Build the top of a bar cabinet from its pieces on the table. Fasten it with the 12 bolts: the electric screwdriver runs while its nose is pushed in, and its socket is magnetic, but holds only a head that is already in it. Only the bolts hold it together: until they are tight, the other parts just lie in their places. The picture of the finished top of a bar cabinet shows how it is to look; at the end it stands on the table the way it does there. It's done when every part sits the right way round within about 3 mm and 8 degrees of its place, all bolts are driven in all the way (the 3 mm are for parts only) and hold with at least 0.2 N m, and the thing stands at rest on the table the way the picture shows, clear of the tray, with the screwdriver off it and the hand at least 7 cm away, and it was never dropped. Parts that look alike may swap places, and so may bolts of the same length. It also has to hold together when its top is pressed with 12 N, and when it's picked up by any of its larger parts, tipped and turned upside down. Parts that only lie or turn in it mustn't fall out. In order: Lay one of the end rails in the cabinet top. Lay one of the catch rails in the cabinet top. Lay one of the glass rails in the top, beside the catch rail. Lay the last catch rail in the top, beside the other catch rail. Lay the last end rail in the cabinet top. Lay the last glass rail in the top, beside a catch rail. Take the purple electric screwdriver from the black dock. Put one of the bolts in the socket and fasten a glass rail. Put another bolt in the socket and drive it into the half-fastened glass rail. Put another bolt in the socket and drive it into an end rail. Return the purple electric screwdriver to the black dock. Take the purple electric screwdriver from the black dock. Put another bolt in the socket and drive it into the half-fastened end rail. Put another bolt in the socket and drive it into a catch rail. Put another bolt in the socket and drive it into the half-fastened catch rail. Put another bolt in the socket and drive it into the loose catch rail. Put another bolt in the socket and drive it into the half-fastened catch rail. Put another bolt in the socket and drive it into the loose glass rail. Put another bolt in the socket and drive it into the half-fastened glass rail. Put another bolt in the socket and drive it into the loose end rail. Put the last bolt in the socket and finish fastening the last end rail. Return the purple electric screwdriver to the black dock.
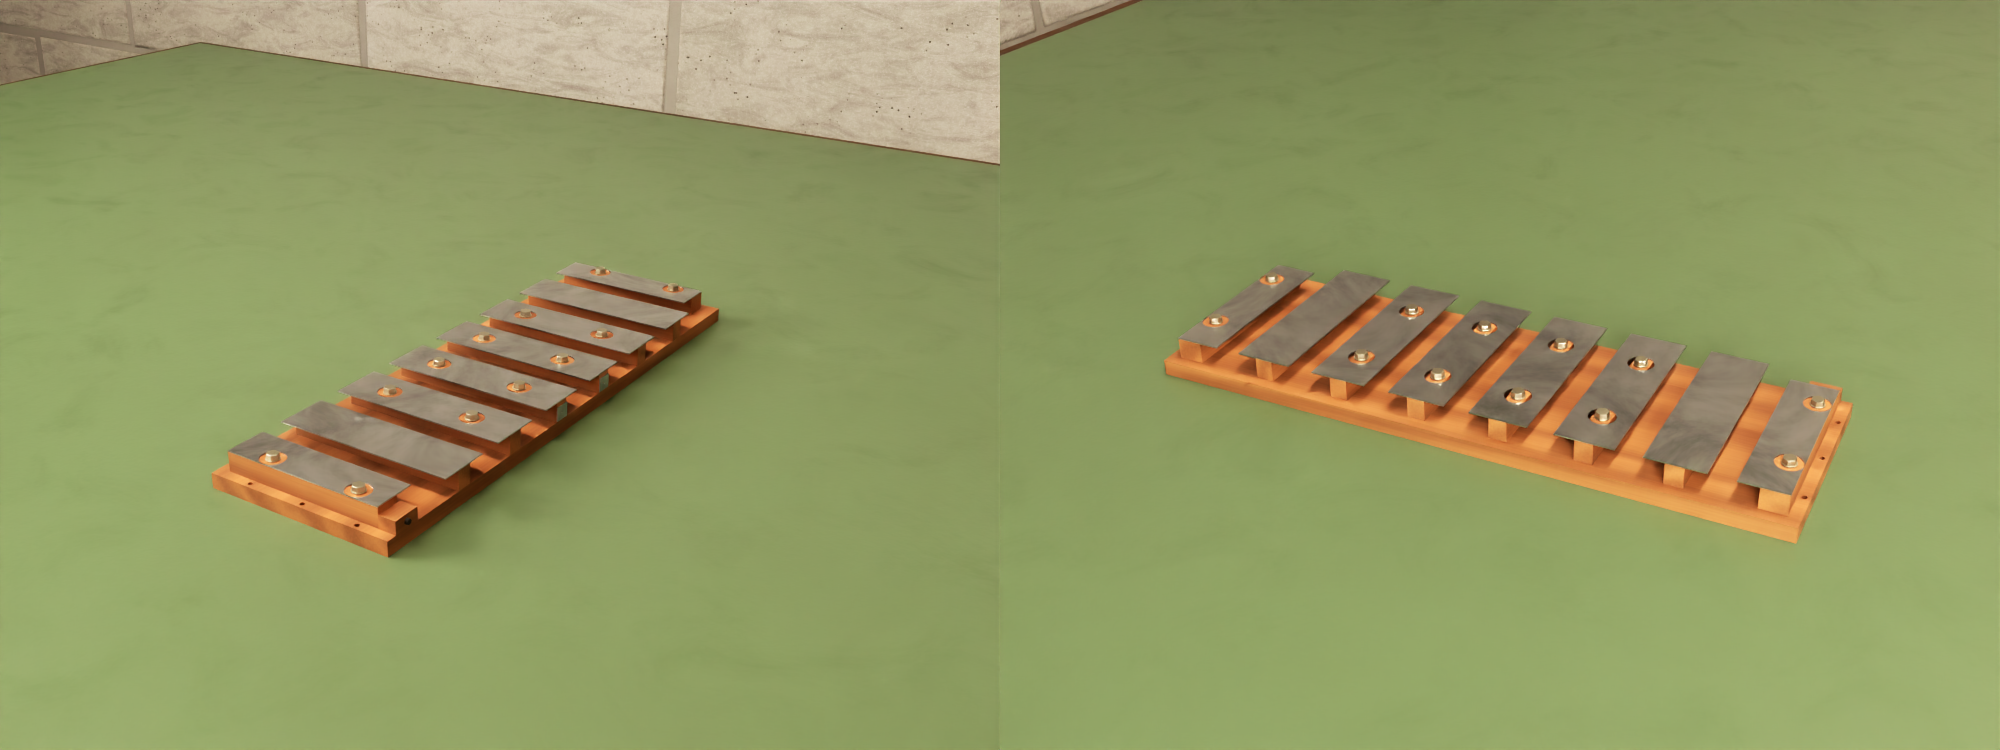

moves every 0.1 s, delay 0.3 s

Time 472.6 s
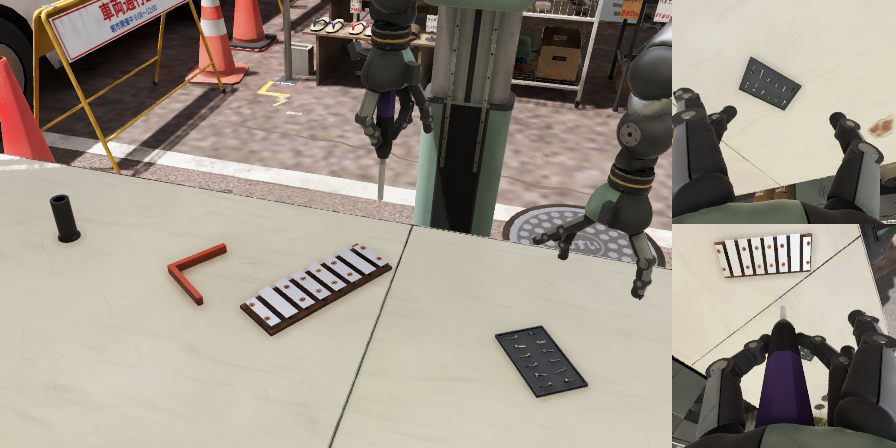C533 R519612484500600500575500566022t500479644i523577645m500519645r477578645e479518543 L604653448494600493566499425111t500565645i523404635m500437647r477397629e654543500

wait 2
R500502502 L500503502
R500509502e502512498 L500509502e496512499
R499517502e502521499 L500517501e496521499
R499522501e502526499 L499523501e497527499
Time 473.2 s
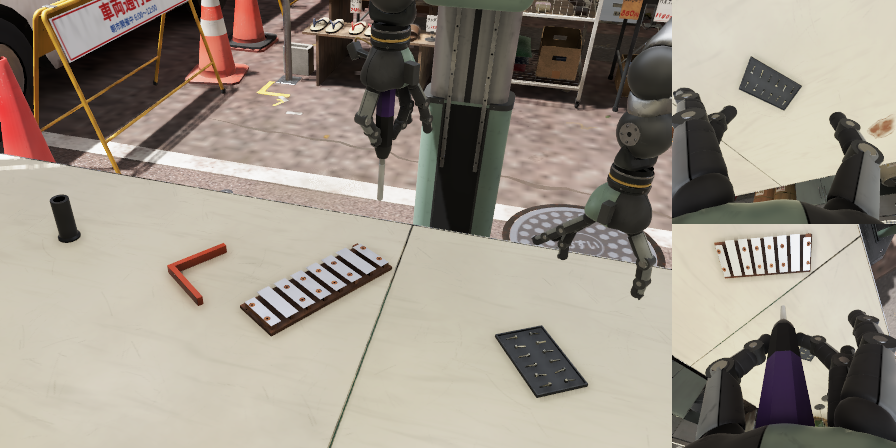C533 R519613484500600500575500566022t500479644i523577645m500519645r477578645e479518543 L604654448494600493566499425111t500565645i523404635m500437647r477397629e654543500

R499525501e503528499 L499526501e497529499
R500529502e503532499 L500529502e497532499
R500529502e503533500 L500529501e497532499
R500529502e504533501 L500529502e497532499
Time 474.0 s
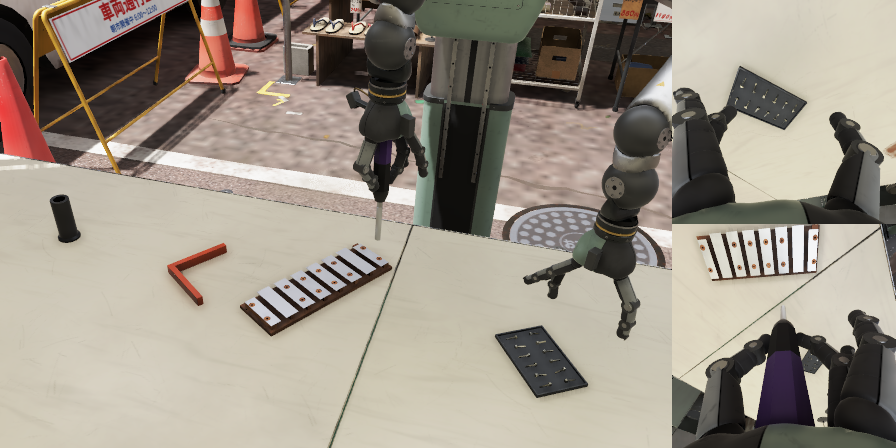C533 R519635484500600500575500566022t500479644i523577645m500519645r477578645e478539542 L604676448494600493566499425111t500565645i523404635m500437647r477397629e654564500

L500501502e496503499
Re503502500
Le495499499
Re503504500
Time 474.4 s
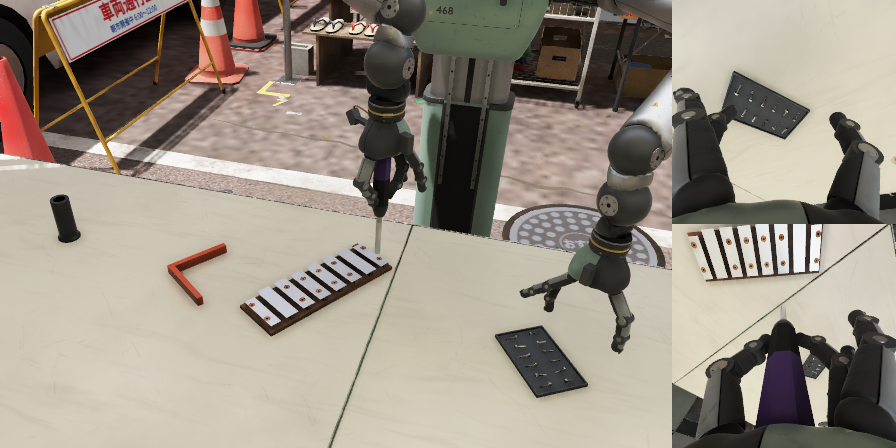C533 R519641484500600500575500566022t500479644i523577645m500519645r477578645e478547542 L604682448494600493566499425111t500565645i523404635m500437647r477397629e654572500

hold
hold
R499501503
hold
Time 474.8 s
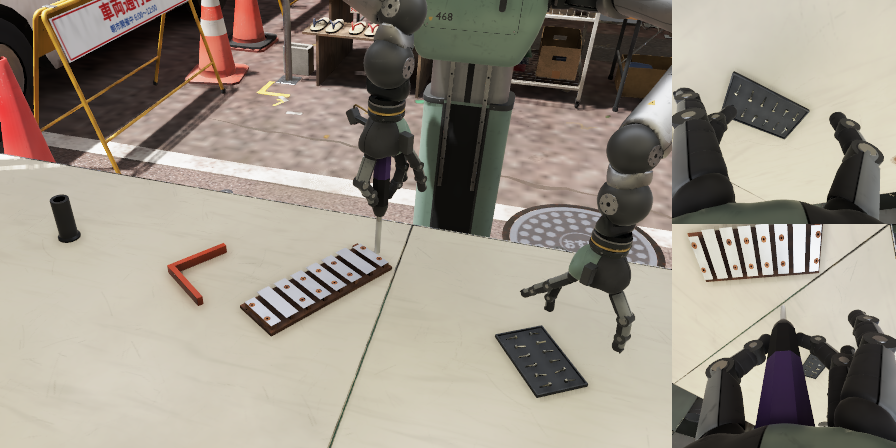C533 R519640483500600500575500566022t500479644i523577645m500519645r477578645e479547543 L604681448494600493566499425111t500565645i523404635m500437647r477397629e654571500

hold
hold
hold
hold
hold
hold
hold
hold
hold
hold
hold
hold
hold
hold
hold
hold
hold
hold
hold
hold
hold
hold
hold
hold
hold
hold
hold
hold
Rm500464479
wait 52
Rm500463479
hold
hold
hold
hold
hold
hold
hold
hold
hold
hold
hold
hold
hold
hold
hold
hold
hold
hold
hold
hold
hold
hold
hold
hold
hold
hold
hold
hold
hold
hold
hold
hold
hold
hold
hold
hold
hold
hold
hold
hold
Rt500522491
hold
hold
hold
hold
hold
hold
L498499501500501500500t500498500i500493494m500503500
L493501500500503500500t500494500m500507500
L486503499500506500500t500491500m500505500
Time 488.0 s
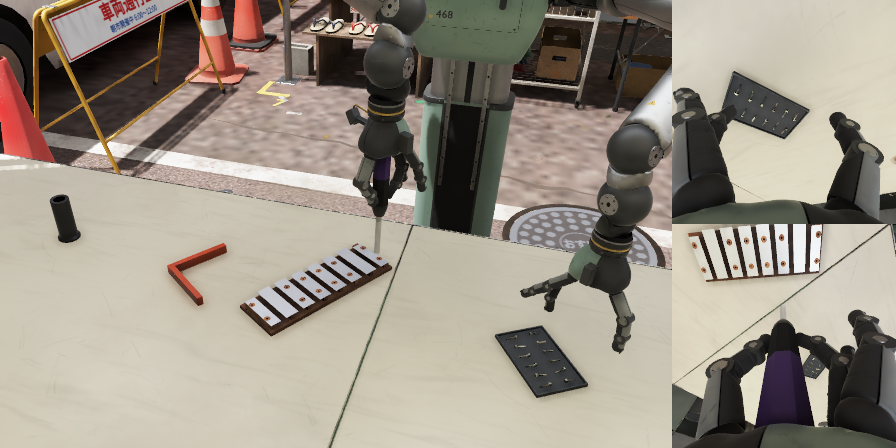C533 R519641484500600500575500566022t500479644i523577645m500519645r477578645e479547543 L604682448494600493566499425111t500565645i523404635m500437647r477397629e654571500

L478506498500509501500t500492500m500505500
L470507496500512501500t500499499m500505500
L464508494499515502500t500500499
L461509493499516502500t500499500
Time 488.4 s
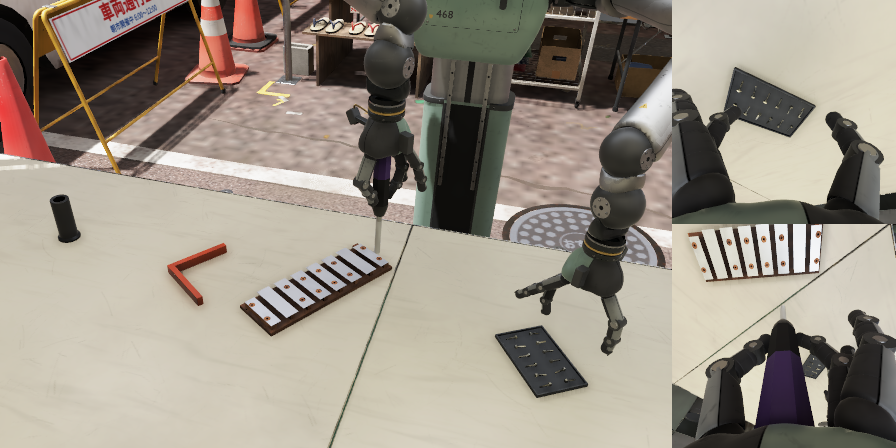C533 R519641484500600500575500566022t500479644i523577645m500519645r477578645e479547543 L600683447493600494561499421099t500559645i523399631m500442646r477397629e651571499

L463511494499516502500t500497500
L466511494499514502500i500499499m500506501
L473512497499511501500t500494501i500502501m500513501r500503503
L481512499499507501500t500499500i500498498m500499500r500500499
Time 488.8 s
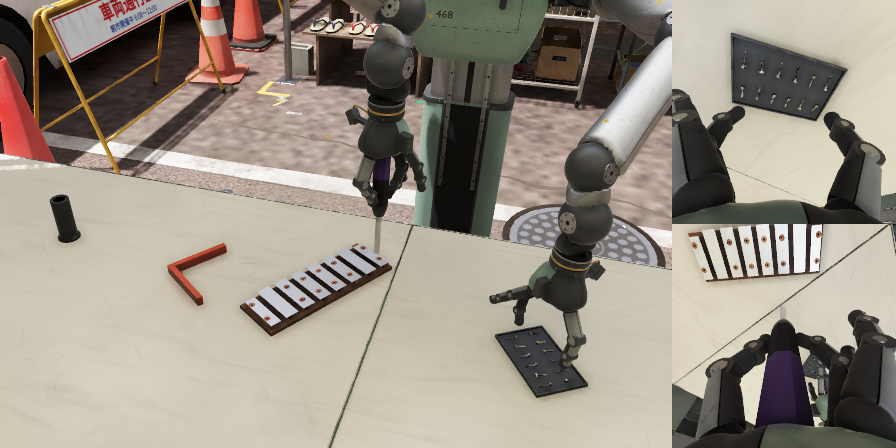C533 R519641484500600500575500566022t500479644i523577645m500519645r477578645e479547543 L584688444489599496542501409093t500557645i523399631m500446646r477397629e637575497

L490513500499504501500r500499499
L497510500i500496496r500498498
L501507501i500496496e494514503
L501503502
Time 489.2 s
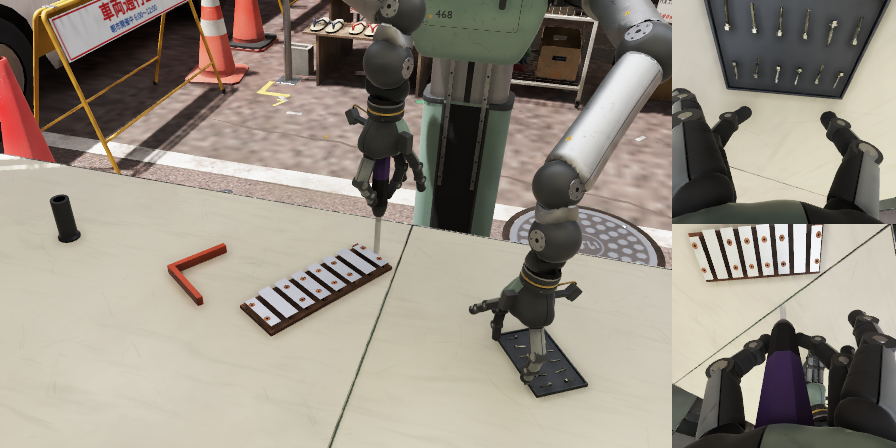C533 R519641484500600500575500566022t500479644i523577645m500519645r477578645e479547543 L573694442487599497527501404087t500554645i523401632m500450647r477398630e622583497

Li500498498
hold
hold
hold
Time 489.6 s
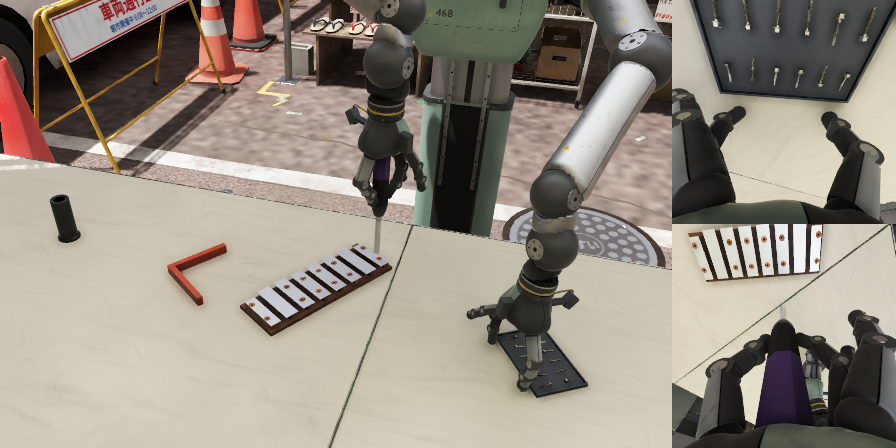C533 R519641484500600500575500566022t500479644i523577645m500519645r477578645e478546543 L573697442486599497527500404090t500554645i523402633m500447647r477397629e622586498

Li500498498
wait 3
L500500502
L500501502
L500502502
L500502502i500496497
L501502503
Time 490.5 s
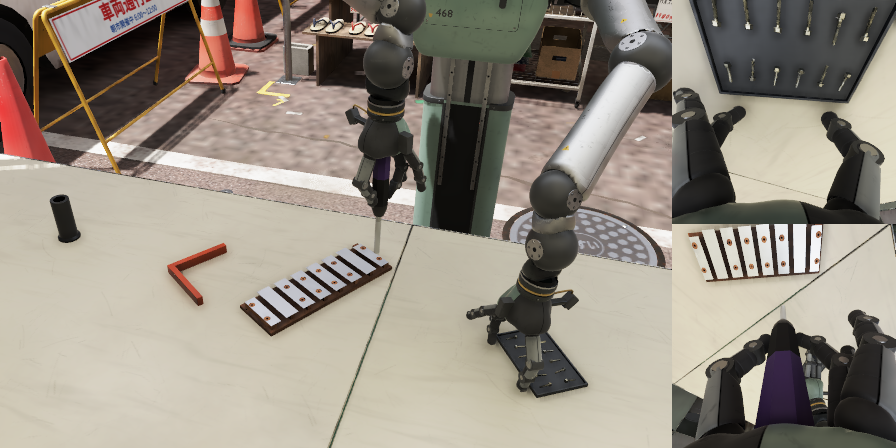C533 R519641484500600500575500566022t500479644i523577645m500519645r477578645e478546543 L573697442486599496527500404090t500554645i523404635m500447647r477397629e622586498

L501502502
L500503501i500496496
L500498502i500496496
Lm500501500
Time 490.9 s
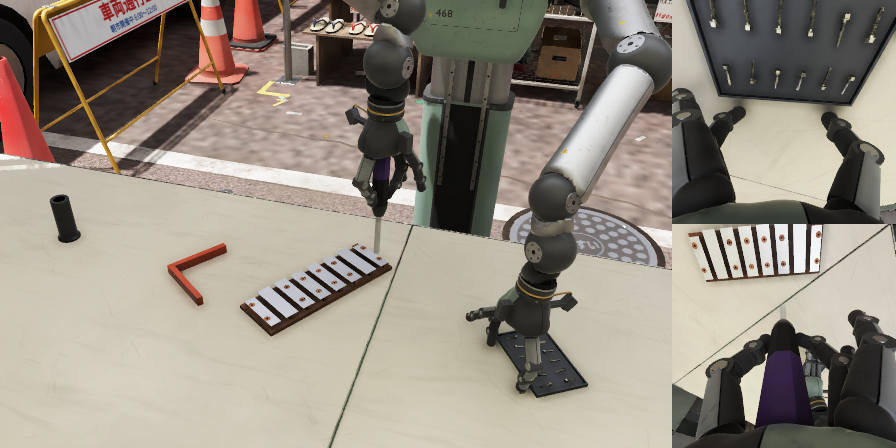C533 R519641484500600500575500566022t500479644i523577645m500519645r477578645e478546543 L573698442486599497527500404090t500554645i523402633m500447647r477397629e622587498

Li500497498
hold
Li500496496
Li500498498
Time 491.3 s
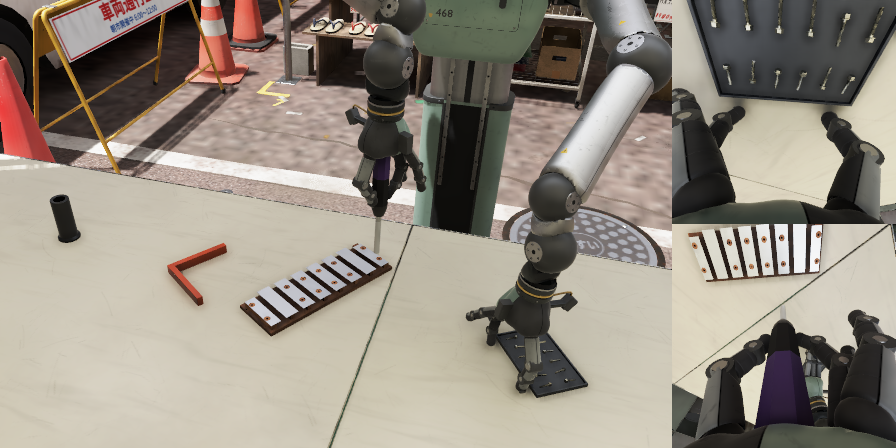C533 R519641484500600500575500566022t500479644i523577645m500519645r477578645e479546542 L573698442486599497527500404090t500554645i523401632m500447647r477397629e621587498

hold
hold
hold
hold
L501499502
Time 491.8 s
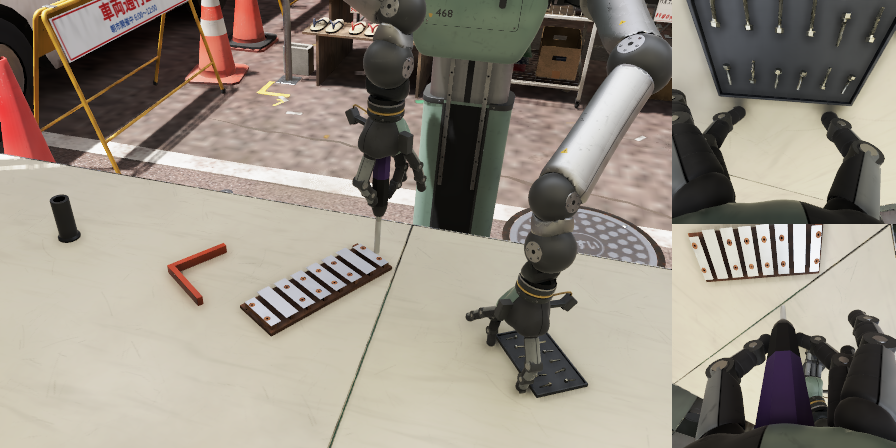C533 R519641484500600500575500566022t500479644i523577645m500519645r477578645e478546543 L573698442486599496527500404090t500554645i523398629m500447646r477397629e622587498

hold
L502499502
L503499503
L505498503
L506498503500499499500
L506498502500498499500
L504499502500497500500
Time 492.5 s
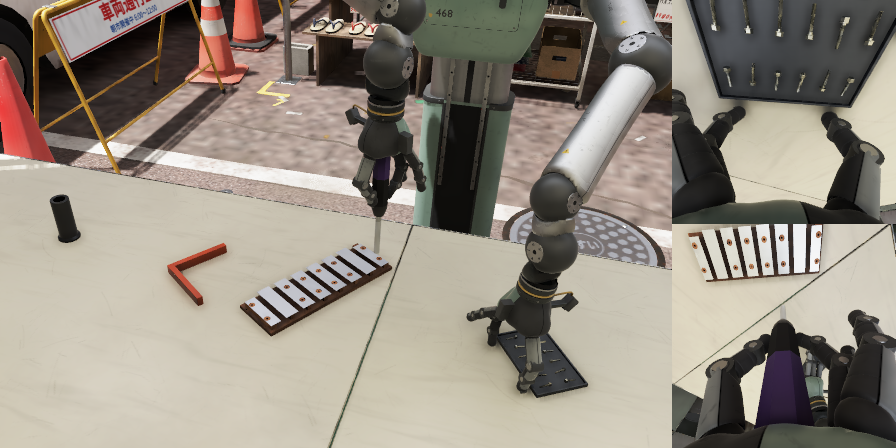C533 R519641484500600500575500566022t500479644i523577645m500519645r477578645e478546543 L574698443486599496527500404090t500554645i523398629m500447646r477397629e623586498

L504499502500497500500
L505500502500498500500
Rm500463478 L505500502500498500500
L505500502
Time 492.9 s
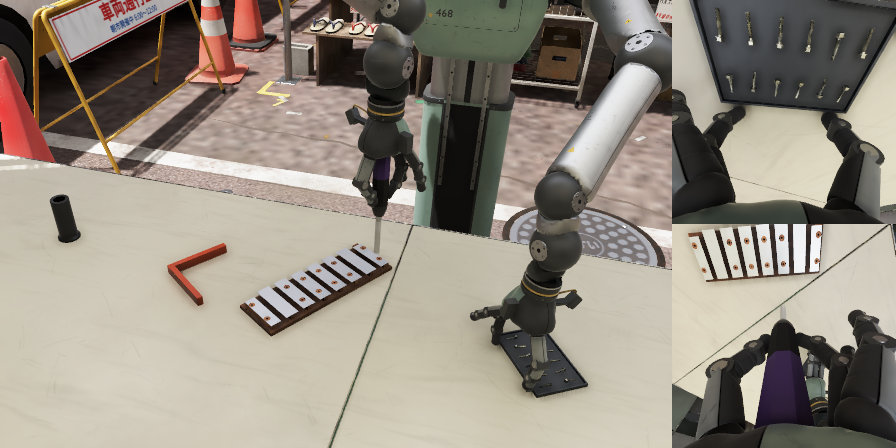C533 R519641484500600500575500566022t500479644i523577645m500519645r477578645e478546543 L575698443487599496530500405090t500554645i523398629m500447646r477397629e625586498

hold
L501499502500500500500
hold
hold
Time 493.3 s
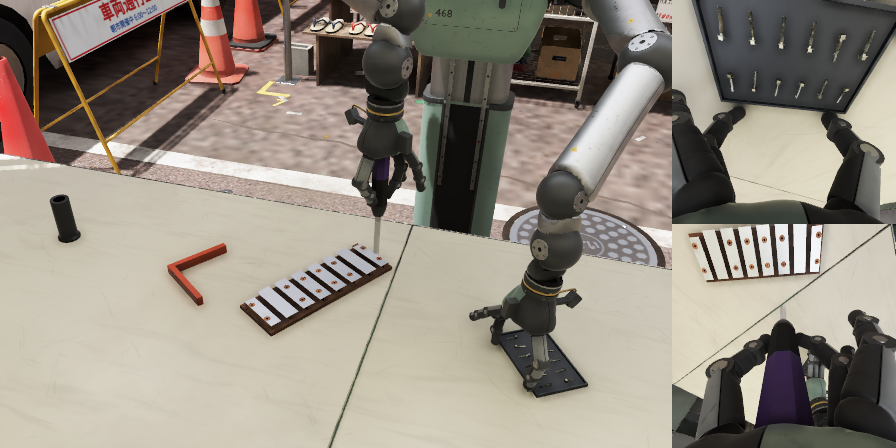C533 R518641484500600500575500566022t500479644i523577645m500519645r477578645e478546543 L576698443486599496531500405090t500554645i523398629m500447646r477397629e626586498

L501500501
hold
Lt500501500
hold
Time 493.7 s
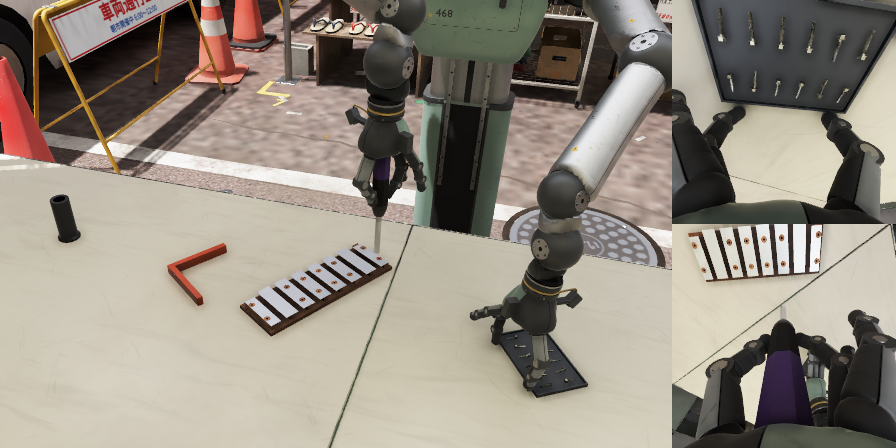C533 R519641484500600500575500566022t500479644i523577645m500519645r477578645e479546543 L576697443486599495531500405090t500554645i523398629m500447646r477397629e626586498

hold
hold
hold
hold
hold
hold
hold
hold
hold
hold
hold
hold
hold
hold
hold
hold
hold
hold
hold
Lt500502500
hold
hold
hold
Lt500501500
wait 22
Lt500500499
hold
hold
Lt500501500
hold
L501499502t500501501
hold
hold
hold
hold
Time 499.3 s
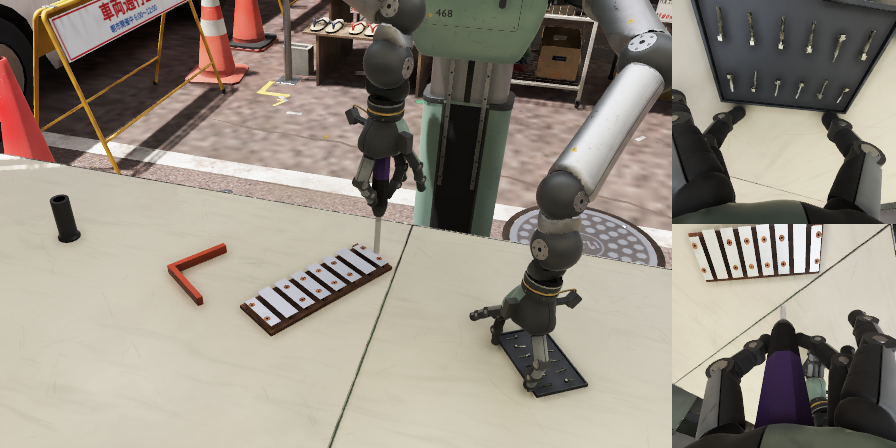C533 R519641484500600500575500566022t500479644i523577645m500519645r477578645e478546543 L576698443487599495531500405090t500554644i523398629m500447646r477397629e625586498

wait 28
Lt500500499
hold
hold
hold
hold
hold
Lt500500501
hold
hold
hold
hold
hold
hold
Lt500501500
hold
hold
hold
hold
hold
hold
hold
hold
hold
hold
hold
hold
L501500502501500499500
L500501502
L501501502501501500500
L501501502501502500500
L502501502
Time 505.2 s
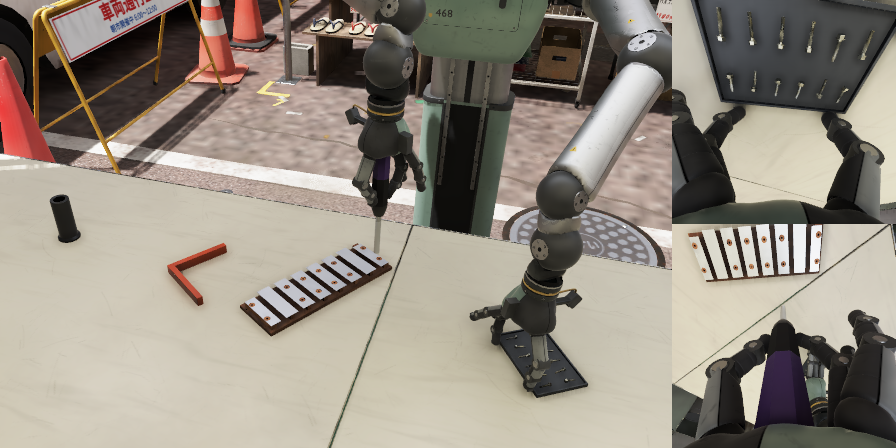C533 R519641484500600500575500566022t500479644i523577645m500519645r477578645e479546543 L576698443487599496530500405090t500555645i523398629m500447646r477397629e624586498

L503501503500501500500
L504501503
L505501503
L506502503
